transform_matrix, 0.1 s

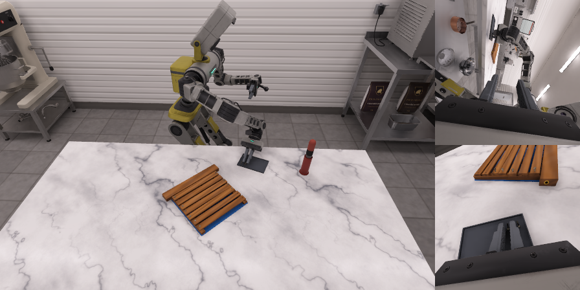R 405 -338 18, -11 -79 -60, -99 14 0, 12. L 309 142 140, 0 -100 1, 0 1 100, 40. Base. Camera 585 -1324 987, -25 72 -65, 95 31 -1
right matrix: -0.090 -0.990 -0.113 0.405 -0.595 0.144 -0.790 -0.338 0.798 -0.004 -0.602 0.018; gripper: 0.012
left matrix: 1.000 -0.003 -0.002 0.309 -0.002 0.009 -1.000 0.142 0.003 1.000 0.009 0.140; gripper: 0.040
base: 0.000 0.000 0.000

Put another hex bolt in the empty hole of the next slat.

right matrix: -0.086 -0.990 -0.116 0.405 -0.601 0.144 -0.786 -0.338 0.795 0.002 -0.607 0.017; gripper: 0.000
left matrix: 1.000 -0.002 -0.002 0.309 -0.002 0.009 -1.000 0.142 0.002 1.000 0.009 0.140
base: 0.000 0.000 -0.001
